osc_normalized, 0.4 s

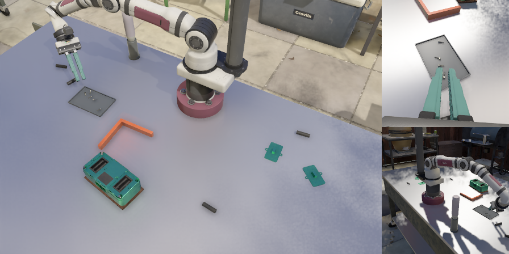R 176 -403 71, 39 60 -69, 87 -50 6, 10. Camera 783 442 936, -54 -34 -77, -52 86 -1

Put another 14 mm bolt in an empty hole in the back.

[-0.060, -0.075, -0.084, 0.111, 0.015, -0.108, 0.75]
